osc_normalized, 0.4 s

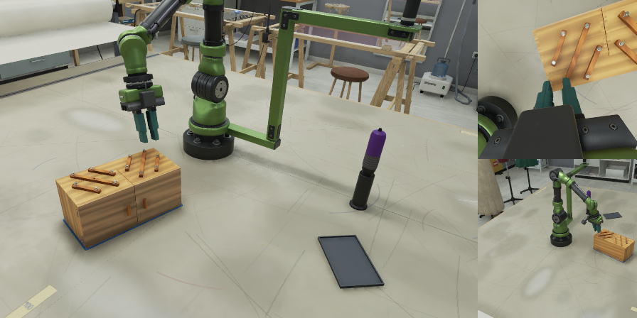R 287 15 922, 11 26 -96, 93 -36 1, 19. Camera 879 607 1348, -75 -42 -51, -52 85 6

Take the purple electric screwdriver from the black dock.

[-0.228, 0.424, 0.155, -0.050, 0.030, -0.069, 0.26]
